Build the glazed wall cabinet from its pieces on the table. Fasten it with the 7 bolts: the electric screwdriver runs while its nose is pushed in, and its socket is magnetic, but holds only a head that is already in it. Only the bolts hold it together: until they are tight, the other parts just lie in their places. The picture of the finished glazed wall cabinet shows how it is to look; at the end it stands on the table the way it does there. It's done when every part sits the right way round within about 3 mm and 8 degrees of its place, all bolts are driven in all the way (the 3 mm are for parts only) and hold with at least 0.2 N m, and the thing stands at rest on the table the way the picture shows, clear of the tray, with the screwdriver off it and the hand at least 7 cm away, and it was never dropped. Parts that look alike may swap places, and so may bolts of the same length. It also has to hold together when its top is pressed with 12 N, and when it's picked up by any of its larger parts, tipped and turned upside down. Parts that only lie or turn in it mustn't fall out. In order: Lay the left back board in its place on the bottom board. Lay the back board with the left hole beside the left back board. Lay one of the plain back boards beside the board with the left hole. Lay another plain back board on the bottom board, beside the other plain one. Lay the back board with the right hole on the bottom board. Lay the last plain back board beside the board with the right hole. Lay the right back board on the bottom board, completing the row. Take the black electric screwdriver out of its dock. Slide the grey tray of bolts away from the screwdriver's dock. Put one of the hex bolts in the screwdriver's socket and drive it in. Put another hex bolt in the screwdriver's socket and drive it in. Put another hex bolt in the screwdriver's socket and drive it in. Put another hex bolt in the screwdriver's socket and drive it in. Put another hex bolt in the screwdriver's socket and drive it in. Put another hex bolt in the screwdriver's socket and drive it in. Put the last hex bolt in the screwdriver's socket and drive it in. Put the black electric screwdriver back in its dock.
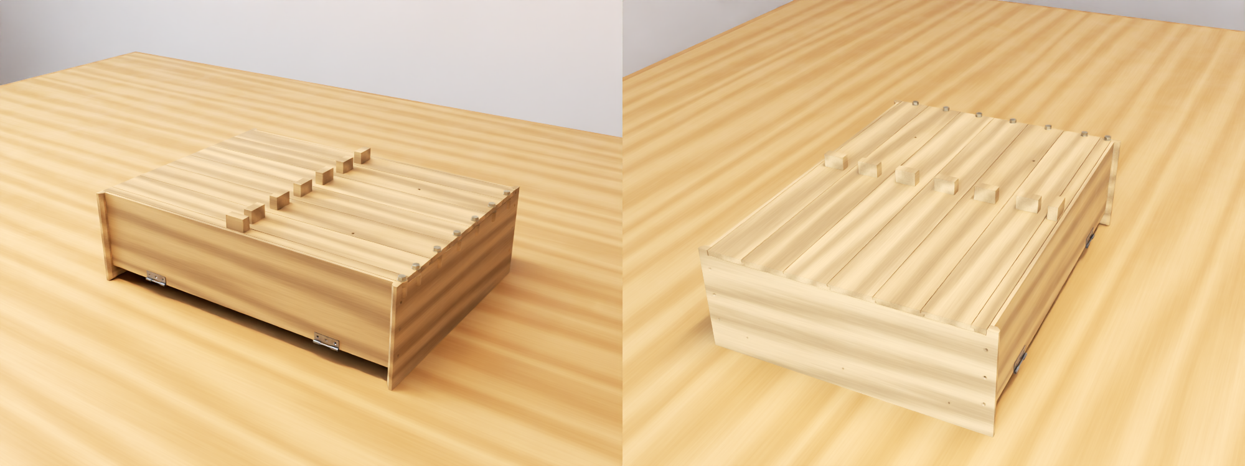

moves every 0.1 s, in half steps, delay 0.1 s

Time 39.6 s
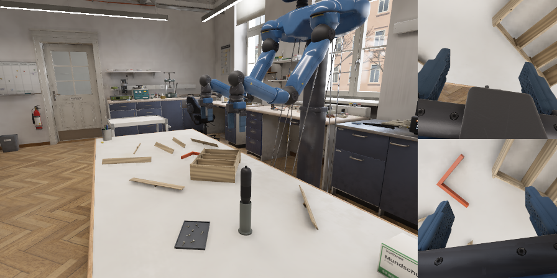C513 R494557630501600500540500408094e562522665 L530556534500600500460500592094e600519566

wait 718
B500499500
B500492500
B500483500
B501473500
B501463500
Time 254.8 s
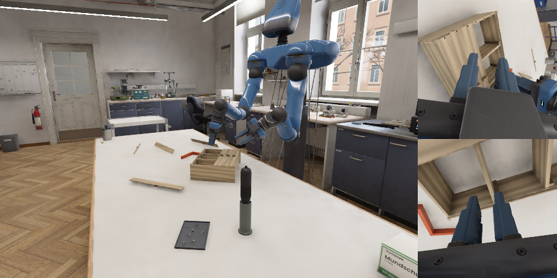C513 R497589601474597503465493406020e554554664 L532572543418556513457425550025e616577596

R437504572495514508500
R437506572495514508500
R439506573495516508500
R443506575495516508500
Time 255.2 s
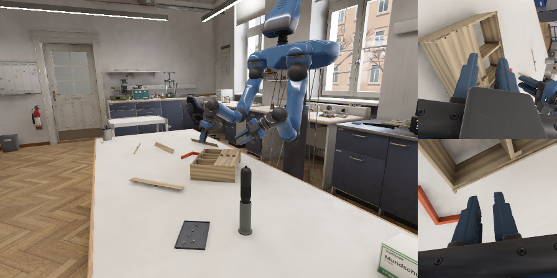C513 R483590617469595502456487411020e551559674 L532572543418556513457425550025e616577596

R443506575495514508500
R441504575493514507500
R441506575493514507500
R441508573495514508503
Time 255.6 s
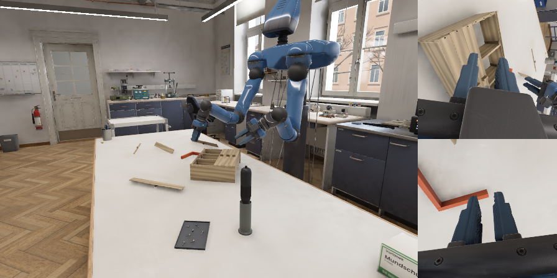C513 R470591633464593501447480417020e548563683 L532572543418556513457425550025e616577596

R443510571495514508500
R443506569495516508500
R443508571495516508500
R445512573495514508496
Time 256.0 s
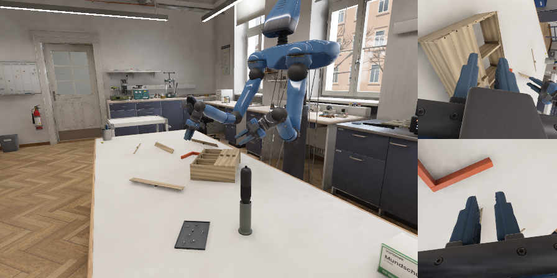C513 R457593649459591502439474425023e545564690 L532572543418556513457425550025e616577596

R445516575493514507500
R445518575493514507500
R443518575495514508506
R440516577495514508500
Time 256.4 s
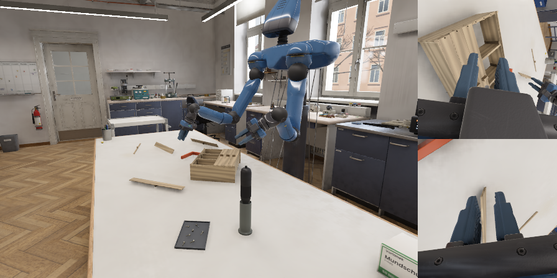C513 R445597665455589502433468433019e542565697 L532572543418556513457425550025e616577596

R440514577495514508500
R440516577495514508500
R439516571493514507500
R442516565493514507500
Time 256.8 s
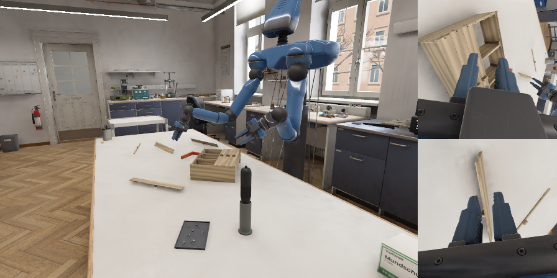C513 R432601682451587503428462442019e537563703 L532572543418556513457425550025e616577596

R455512552495512506500
R471506535497508506500
R486502519
hold
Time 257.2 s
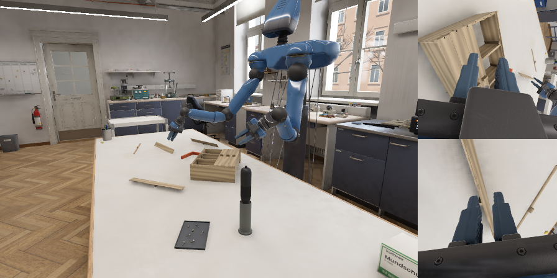C513 R424603690448585504426457448019e533561706 L532572543418556513457425550025e616577596

hold
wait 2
R500500500
hold
hold
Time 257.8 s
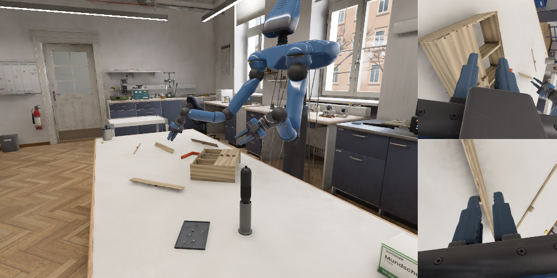C513 R424603690448585504426457447019e533561706 L532572543418556513457425550025e616577596

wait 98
R500500500
R498512500
R496528500
R492540499
R490544501
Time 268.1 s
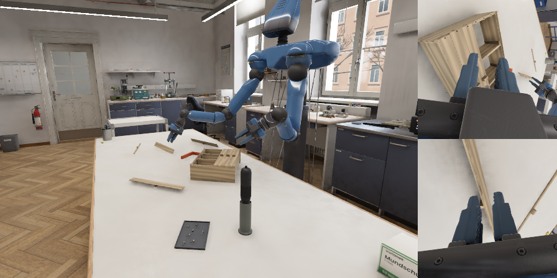C513 R424609690448585504426458447019e532560706 L532572543418556513457425550025e616577596

R490536503
R494524503
R494518501
R492518501
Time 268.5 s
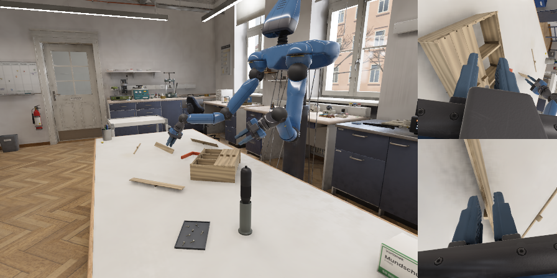C513 R422615691448585504426458447019e530558706 L532572543418556513457425550025e616577596

R490516503
R492516503
R496510502
hold
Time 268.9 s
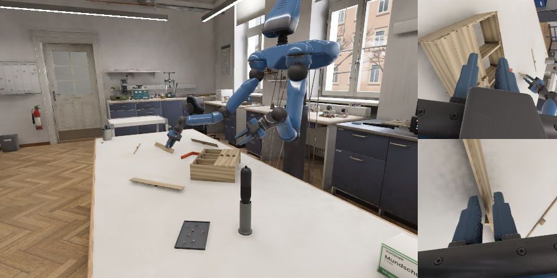C513 R420619691448585504426458447019e528556705 L532572543418556513457425550025e616577596

hold
R500498500500500500481
R500500500
hold
hold
